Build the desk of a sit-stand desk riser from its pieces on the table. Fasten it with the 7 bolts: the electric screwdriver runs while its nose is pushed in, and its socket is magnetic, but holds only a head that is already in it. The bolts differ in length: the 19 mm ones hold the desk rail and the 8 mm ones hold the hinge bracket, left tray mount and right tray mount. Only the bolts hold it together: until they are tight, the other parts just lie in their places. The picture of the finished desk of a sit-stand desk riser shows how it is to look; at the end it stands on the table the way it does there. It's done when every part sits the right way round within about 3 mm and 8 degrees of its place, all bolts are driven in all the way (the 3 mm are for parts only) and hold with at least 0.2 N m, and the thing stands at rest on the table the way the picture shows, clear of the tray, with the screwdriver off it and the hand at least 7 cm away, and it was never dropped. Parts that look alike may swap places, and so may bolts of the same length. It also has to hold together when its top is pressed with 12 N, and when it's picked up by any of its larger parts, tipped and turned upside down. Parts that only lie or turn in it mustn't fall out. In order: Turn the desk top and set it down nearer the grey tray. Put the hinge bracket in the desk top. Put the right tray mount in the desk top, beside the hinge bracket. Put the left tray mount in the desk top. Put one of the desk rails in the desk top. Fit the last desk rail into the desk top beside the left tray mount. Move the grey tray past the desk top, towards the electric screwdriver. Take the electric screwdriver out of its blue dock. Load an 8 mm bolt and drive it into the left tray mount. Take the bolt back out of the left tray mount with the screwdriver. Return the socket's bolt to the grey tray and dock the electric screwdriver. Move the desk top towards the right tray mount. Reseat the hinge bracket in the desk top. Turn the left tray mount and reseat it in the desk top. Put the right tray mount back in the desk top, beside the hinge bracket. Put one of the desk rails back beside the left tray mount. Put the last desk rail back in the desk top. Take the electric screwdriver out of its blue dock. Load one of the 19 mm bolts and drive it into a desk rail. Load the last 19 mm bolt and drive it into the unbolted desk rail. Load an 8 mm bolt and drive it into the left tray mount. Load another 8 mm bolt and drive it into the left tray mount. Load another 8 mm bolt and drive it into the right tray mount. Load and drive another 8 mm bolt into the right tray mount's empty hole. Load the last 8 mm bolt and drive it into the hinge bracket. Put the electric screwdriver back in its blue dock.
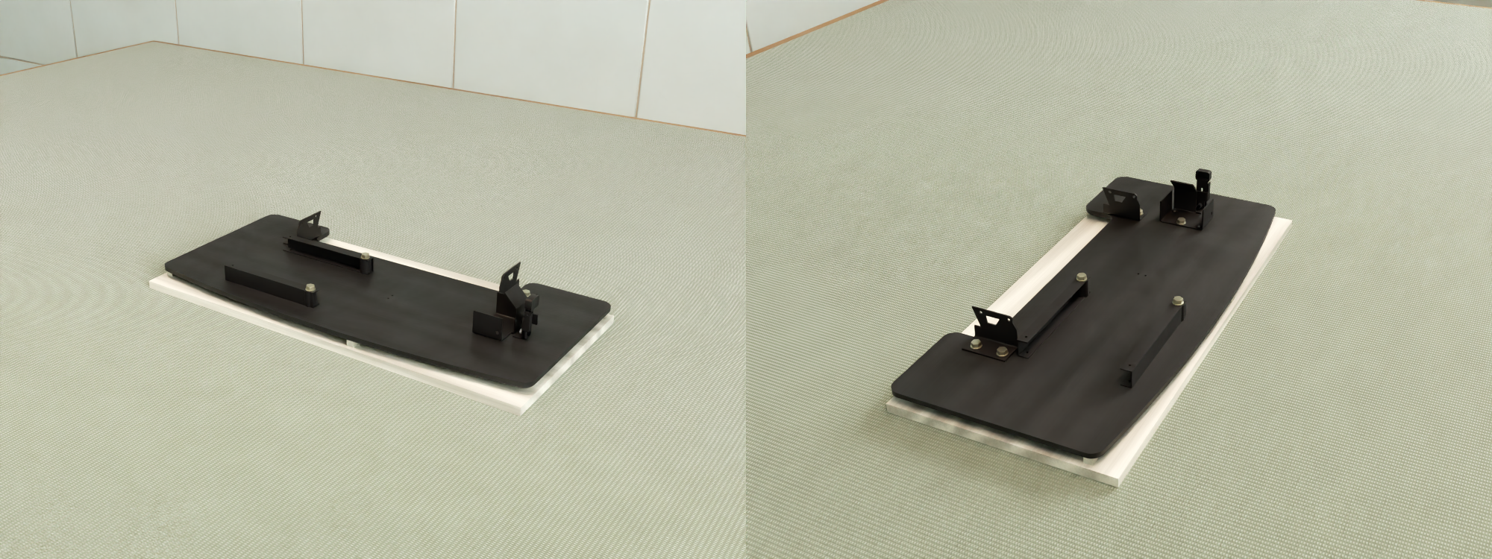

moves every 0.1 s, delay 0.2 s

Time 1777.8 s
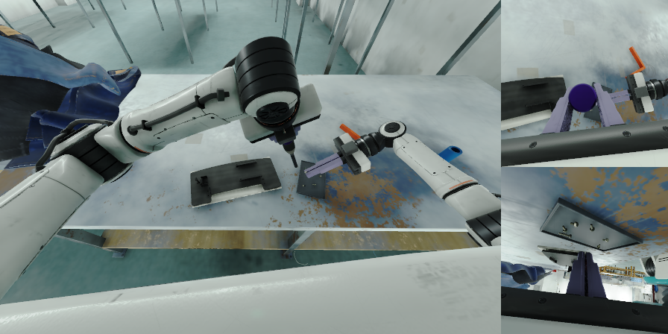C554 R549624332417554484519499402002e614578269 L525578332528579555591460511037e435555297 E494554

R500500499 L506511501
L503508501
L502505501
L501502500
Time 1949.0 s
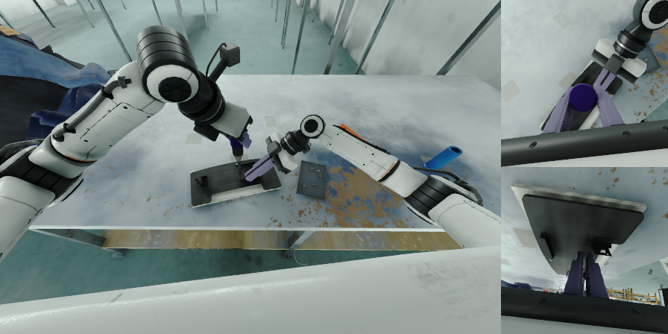C554 R498626330431571483523499403006e595580287 L493583332526587542585500448037e412561290 E494554

L500503500
R500500499 L500503500
L500502500
L499501500
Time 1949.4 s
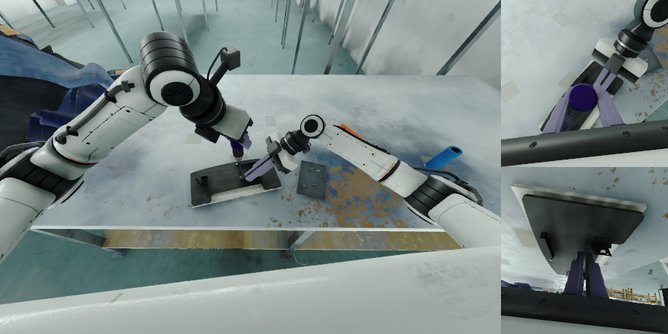C554 R498626330431571483523499403006e595580287 L493584332526587542585500448037e411562289 E494554

hold
L500500499
L501500499
hold
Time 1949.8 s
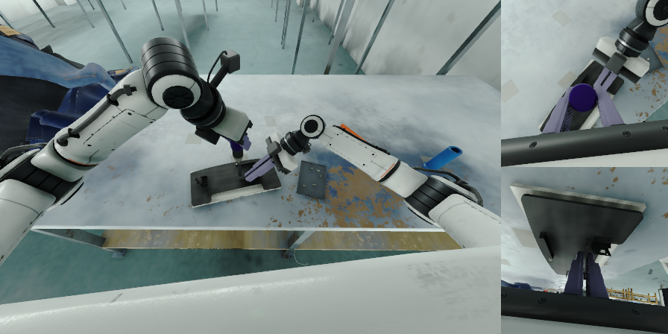C554 R497626330431571483523499403006e595580286 L493585332526587542585500448037e411562289 E494554

L500500500
L500501500
hold
L500500500
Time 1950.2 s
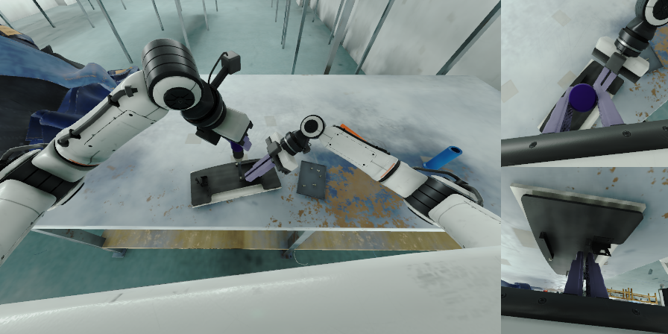C554 R498626330431571483523499403006e595580286 L493586332526587542585500448037e411562289 E494554

R500499500 L500500500
L500501500
hold
L499501499
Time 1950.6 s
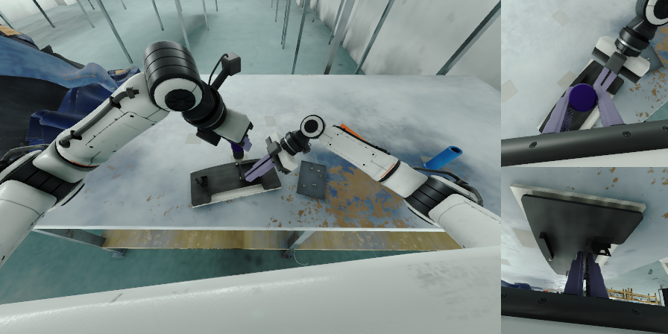C554 R498626330432571483523499403006e595580286 L494586332526587542585500448037e411563289 E494554

L499502499
hold
L500502500
R500501500
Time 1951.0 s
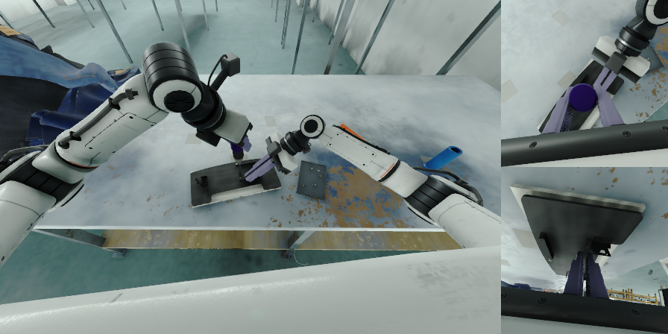C554 R498627330432571483523499403006e595580287 L493586332527587542585499448037e411563289 E494554

hold
hold
hold
hold
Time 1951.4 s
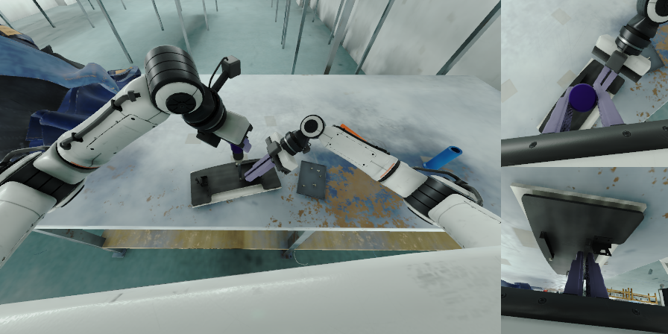C554 R497626330431571483523499403006e595580286 L493587332526587542585500448037e411563289 E494554

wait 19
L500500500
L500504500
L500508500
L500510500
R500499500 L500510499
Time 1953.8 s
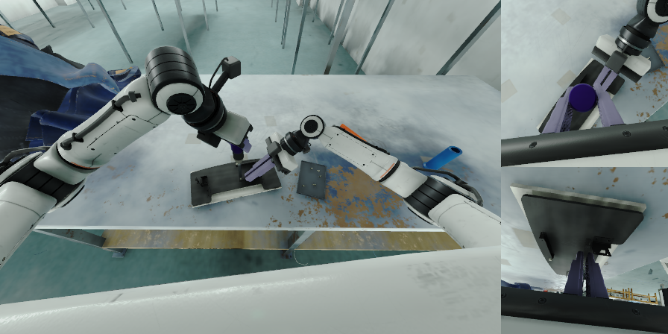C554 R497627330431571483523499403006e595580286 L493588332526587542585500448037e411564288 E494554

L500512499
L500510500
L500510500
hold
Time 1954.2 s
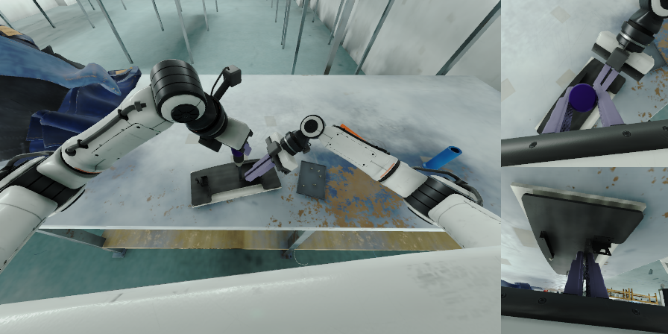C554 R497626330431571483523499403006e595580287 L493591332526587543585500448037e410565288 E494554

L500509500
L500508500
L500507500
L500506500
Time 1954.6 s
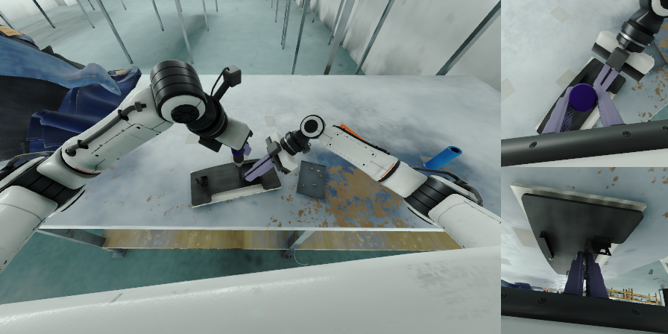C554 R497626330431571484523499403006e595580287 L493591332526587543585500448037e410565288 E494554

hold
hold
hold
hold
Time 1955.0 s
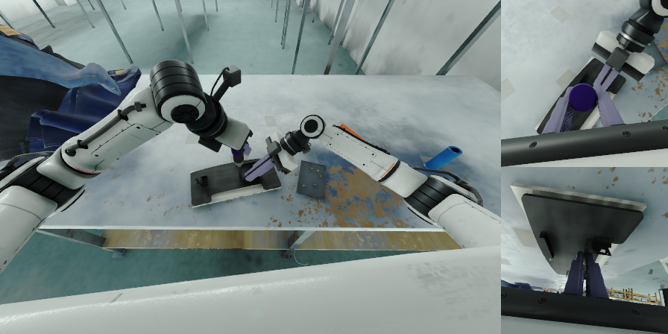C554 R497626330431571483523499403006e595580287 L493591332526587542585500448037e410565288 E494554

L500506500
hold
hold
L500506500
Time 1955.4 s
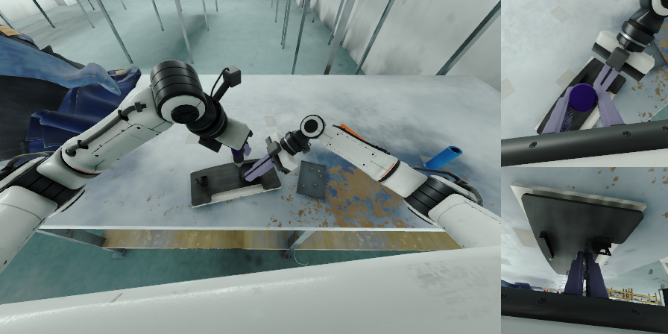C554 R497626330431571483523499403006e595580287 L493591332526587542585500448037e410565288 E494554

hold
hold
L500506500
hold
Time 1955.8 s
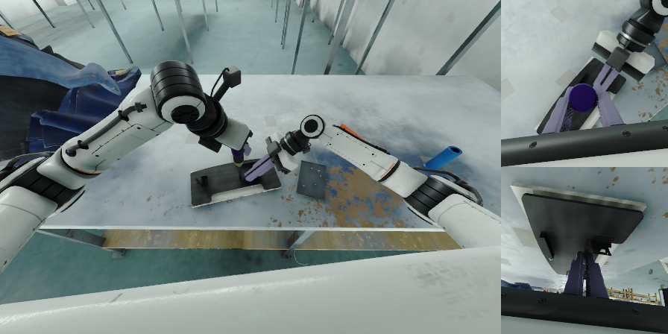C554 R497626330431571483523499403006e595580287 L493591332526587542585500448037e410565288 E494554

L500506500
hold
L500507500
hold
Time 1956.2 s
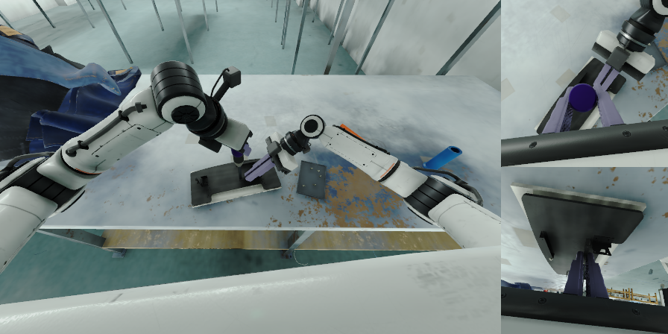C554 R497626330431571483523499403006e595580287 L493591332526587542585500448037e410565287 E494554

L500506500
hold
hold
L501506500
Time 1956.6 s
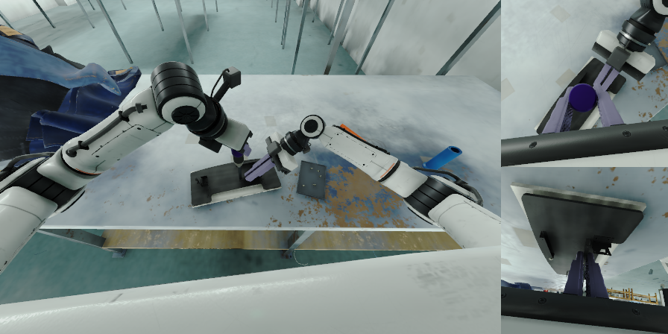C554 R497626330431571483523499403006e595580287 L493591332526587542585500448037e410565287 E494554

hold
L500506500
L500506500
hold
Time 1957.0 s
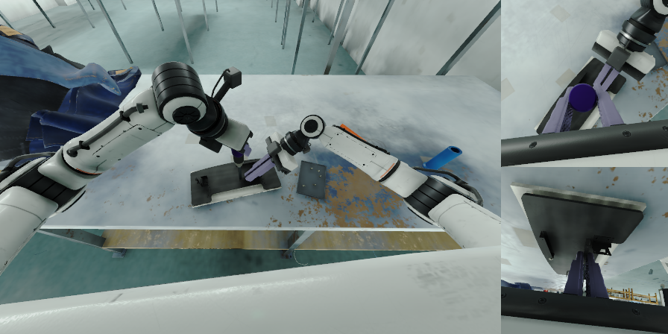C554 R497626330431571483523499403006e595580287 L493592332526587542585500448037e410565288 E494554

L500507500
hold
hold
hold
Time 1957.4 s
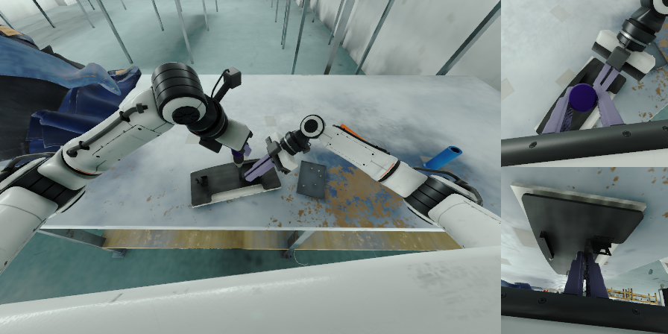C554 R497626330431571483523499403006e595580287 L493592332526587542585500448037e410566287 E494554

hold
hold
hold
hold
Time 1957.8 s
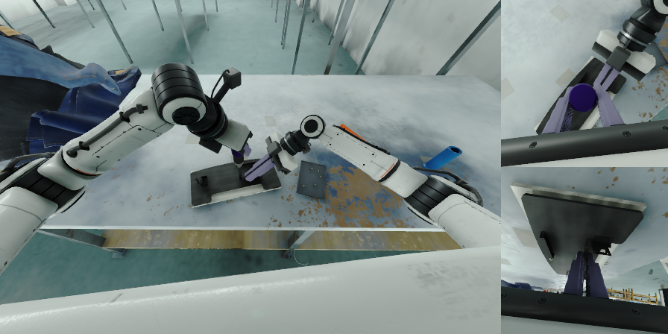C554 R497626330431571483523499403006e595580287 L493592332526587542585500448037e410566287 E494554

hold
hold
L500506500
L500507500
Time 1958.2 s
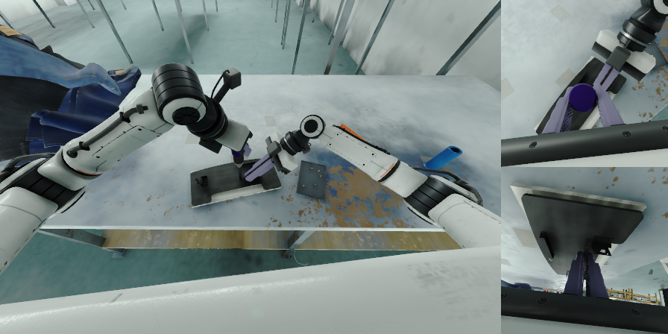C554 R497626330432571483523499403006e595580287 L493592332526587542585500448037e410566287 E494554

hold
hold
hold
hold
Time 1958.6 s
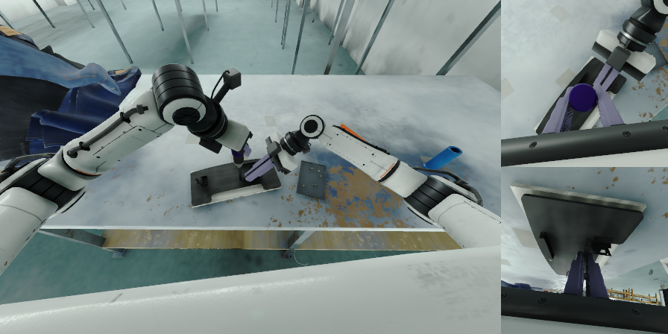C554 R497626330432571484523499403006e595580287 L493592332526587542585500448037e410566287 E494554

hold
hold
hold
L501506499
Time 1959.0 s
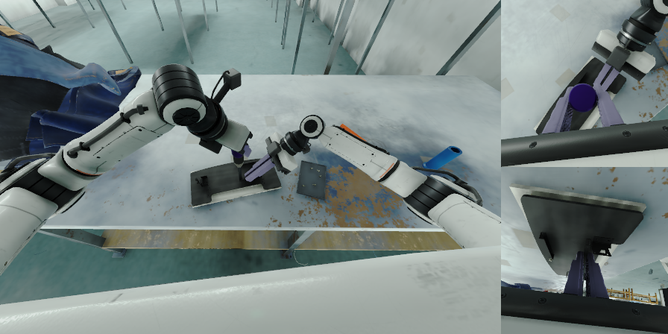C554 R497627330432571483523499403006e595580287 L493592332526587542585500448037e410566287 E494554

hold
hold
Le521538488
hold
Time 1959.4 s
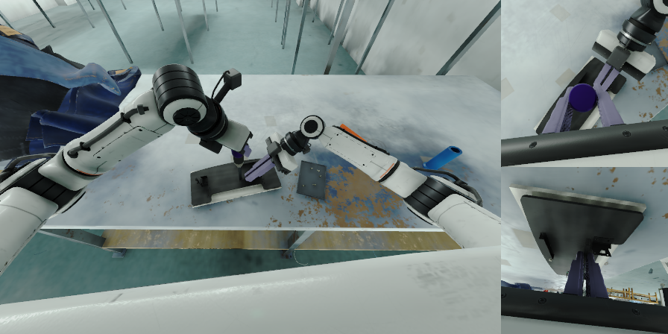C554 R497627330431571483523499403006e595580287 L493592332526587542585500448037e410566287 E494554

hold
hold
L500505500
L500503500
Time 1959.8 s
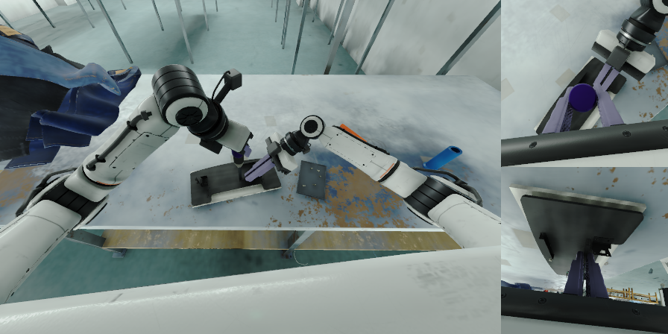C554 R497627330431571483523499403006e595580287 L493592332526587542585500448037e416574285 E494554

L500500500
L500498499
L500496499
L500494499e498493503
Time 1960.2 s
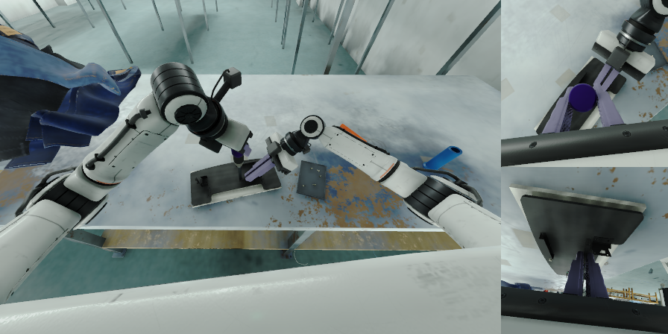C554 R497627330431571483523499403006e595580286 L493592332526587542585500448037e416574285 E494554

R501499500500500500500 L500490499
L500487499e497486506
L500486499e496484507
L499488500e496486506
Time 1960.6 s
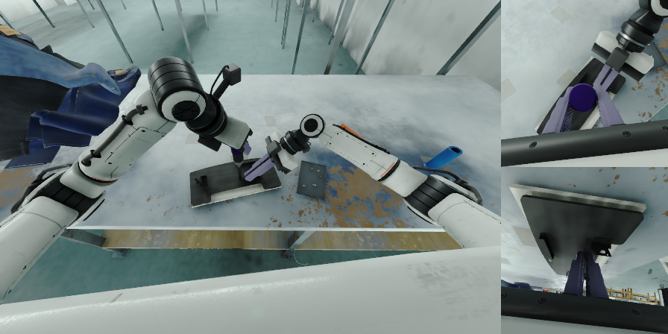C554 R497626330432571483523499403006e595580287 L493589332526587542585500448037e416572286 E494554

R500500500 L499490500e496487505
L500491500
L500494500e497491502
L500497499
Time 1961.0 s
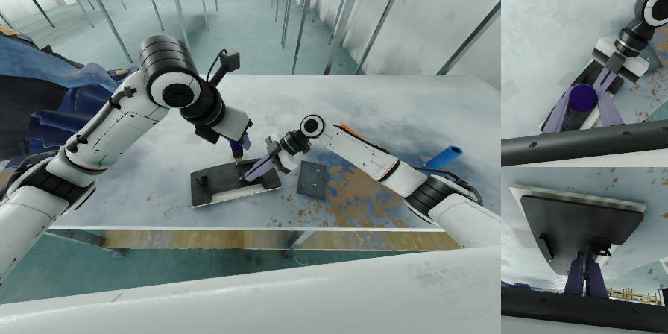C554 R498626330432571483523499403006e595580287 L493584332526587542585500448037e414566289 E494554

hold
hold
L500499500
hold
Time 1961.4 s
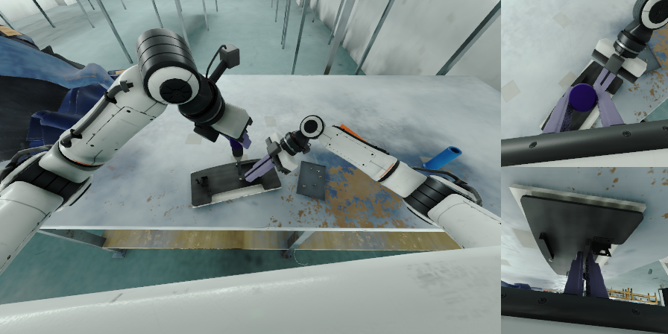C554 R498627330432571483523499403006e595580286 L493583332526587542585500448037e413564289 E494554

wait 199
R500499500500500500514
R500499500500500500511
hold
hold
R501500500
R504497500
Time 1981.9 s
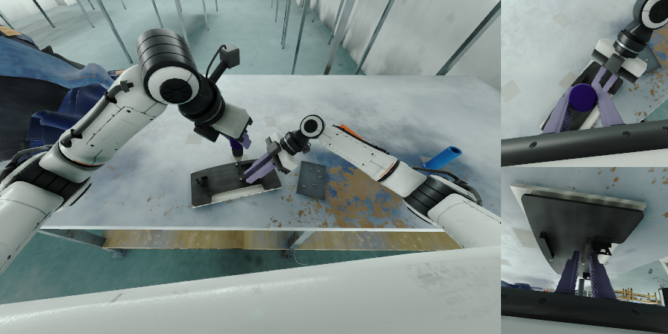C554 R497627330432571483523498403020e595580287 L493583332526587542585500448037e413564289 E494554

R507493501
R512488502
R518486502501500498500
R528488501502501492500
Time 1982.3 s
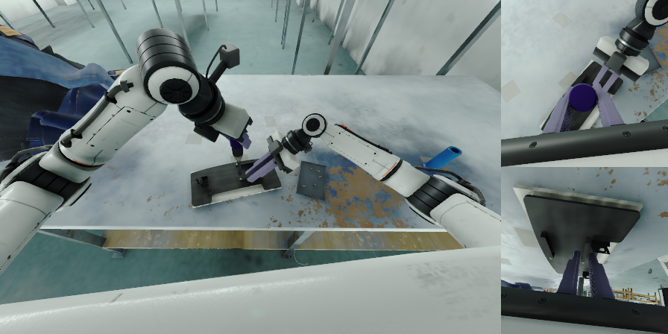C554 R499626330432571483523499403017e596579286 L493583332526587542585500448037e413564289 E494554

R538493499502502486503
R545500495503503481500
R549505492504504478496
R550505492504504476500
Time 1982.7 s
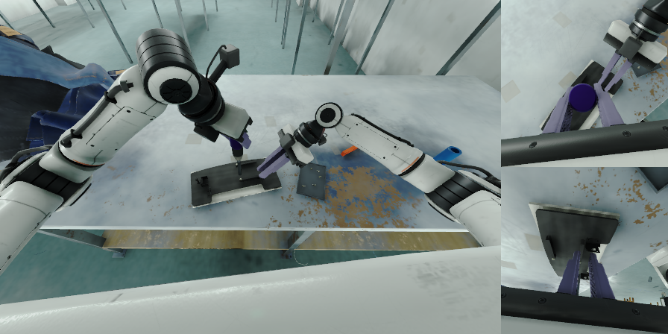C554 R509620331437577485521499402017e603574286 L493583332526587542585500448037e413564289 E494554

R550504493503504476500
R549504493503504476500
R547505492503503477500e508486500
R541507494503502480500
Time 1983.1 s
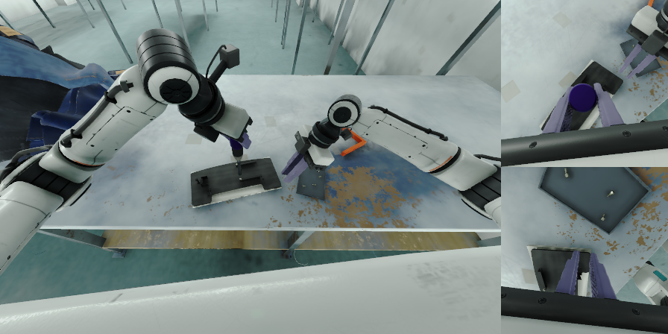C554 R533622327470595494514498401018e611566283 L493583332526587542585500448037e413564289 E494554

R530510496502502485500
R515513499
R504513500500500498500
R500508500
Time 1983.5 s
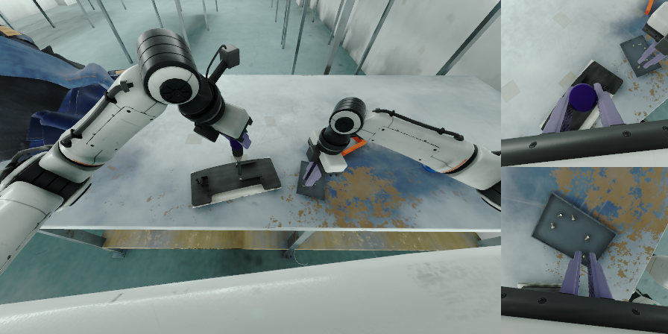C554 R549624325496600499510500400013e613562283 L493583332526587542585500448037e413564289 E494554

hold
hold
hold
hold
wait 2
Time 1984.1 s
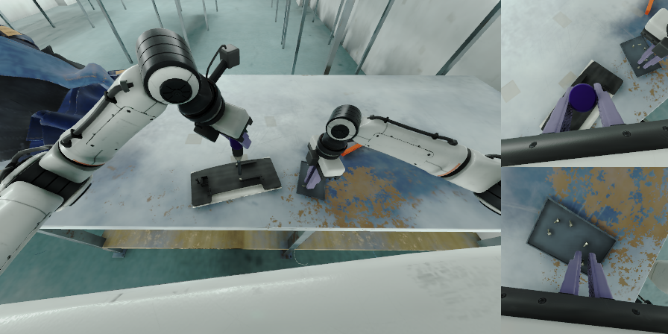C554 R551629325500600499509499400013e613563283 L493583332526587542585500448037e413564289 E494554

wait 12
R500501500500500500497
R499503500500500500506
R498504500
R499505500
R500504500
R500503500
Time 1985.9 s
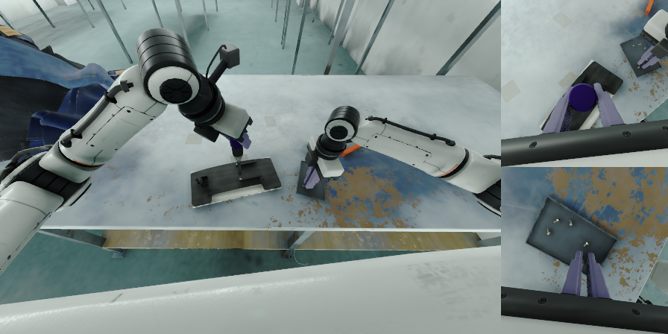C554 R551629325500600499509499400009e613564283 L493583332526587542585500448037e413564289 E494554

R500503500
R500503500
R500502500
R500503500
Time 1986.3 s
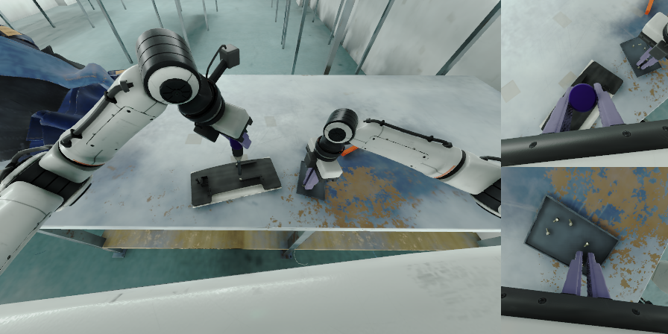C554 R551631325500600499509499400009e613564282 L493583332526587542585500448037e413564289 E494554

hold
R500502499
R500502499500500500491
hold
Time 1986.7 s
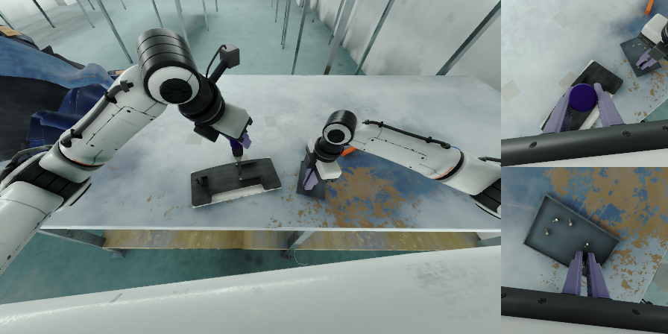C554 R551632325500600500509500400009e612565283 L493583332526587542585500448037e413564289 E494554

hold
R500502500
hold
hold
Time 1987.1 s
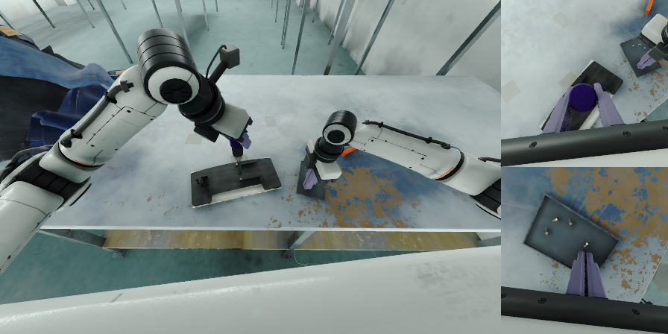C554 R550632325500600500509500400002e612565282 L493583332526587542585500448037e413564289 E494554

hold
hold
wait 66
R500497500
R500489500500500501500
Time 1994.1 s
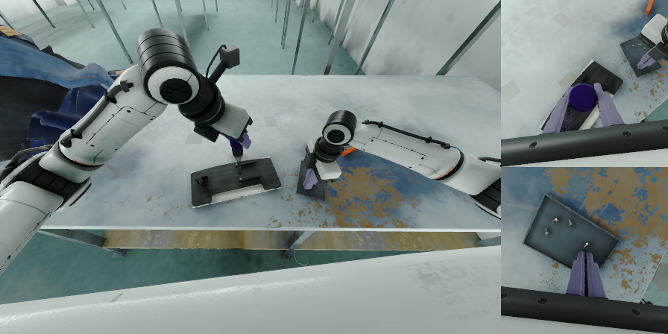C554 R550632325500600500509500400002e612565283 L493583332526587542585500448037e413564289 E494554

R499486501499499508500
R498490503497498518500
R497495506495497526500 L506498500500500498500
R497496508495497529500 L514496500501501495500
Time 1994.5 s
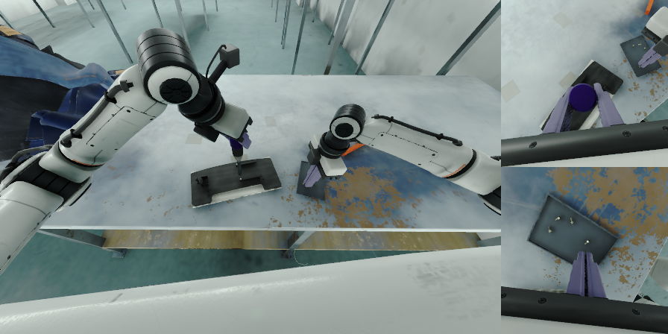C554 R550628325492600498510499401002e614563281 L493583332526587542585500448037e413564289 E494554

R497496508496498530500 L526494500502502492500
R498497508496498530500 L537493500503503488500
R499496508496498529500 L544493500504503486500
R498495508497498528500 L544492501504503485500
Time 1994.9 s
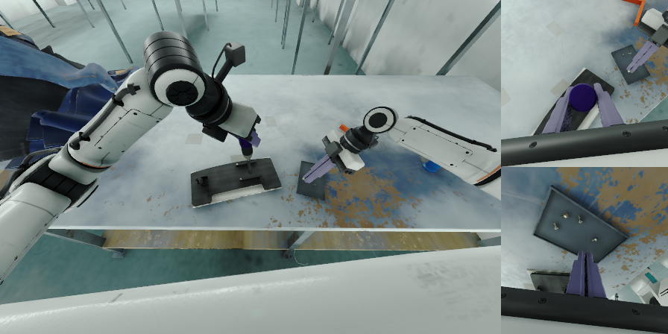C554 R549626328450586490515497401002e622562272 L502582332535583543584492446037e416565289 E494554

R498495506498498524500 L544491501504503484500
R499497504498499517500 L544491500504503484500
R499498502498499509500 L538498500503502488500
L527509500502501493500
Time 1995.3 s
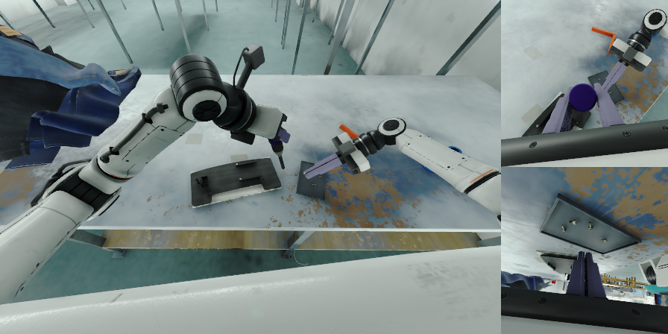C554 R549625332422560485518500402002e620569270 L521579332555570545578477441037e422572288 E494554

L517513500501501496500
L510511499
L505508499
L503507500
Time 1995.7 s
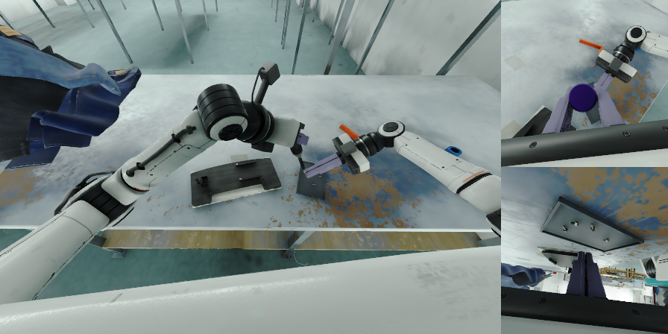C554 R549624332419556484519499402002e618571271 L532582332563563546574471439037e428578286 E494554

L502504500
hold
R501499500
hold
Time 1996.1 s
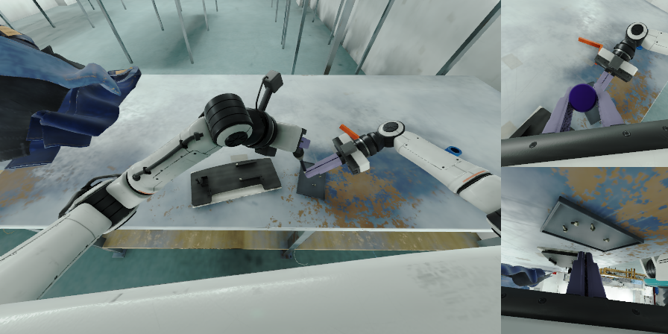C554 R549624332419556484519499402002e618571271 L534585332563563546574471439037e429580285 E494554

hold
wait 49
L501501499
L501502499
L501502499
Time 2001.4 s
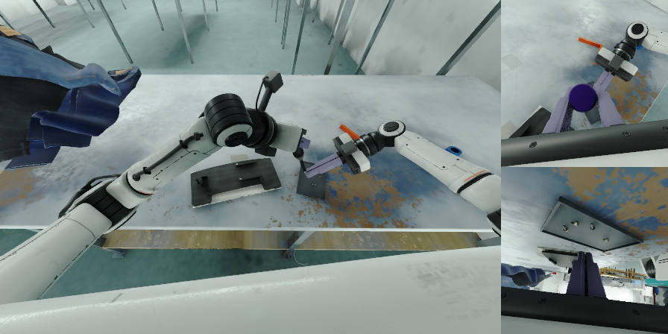C554 R549624332419556484519499402002e618571271 L534585332563563546574471439037e429580285 E494554

L501501500
L501501500
L501501500
hold
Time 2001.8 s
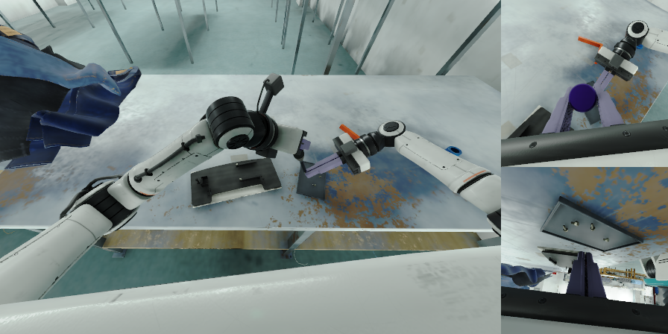C554 R549624332419556484519499402002e618571271 L534586332563563546574471439037e429580284 E494554

L501500500
hold
L500501499
hold
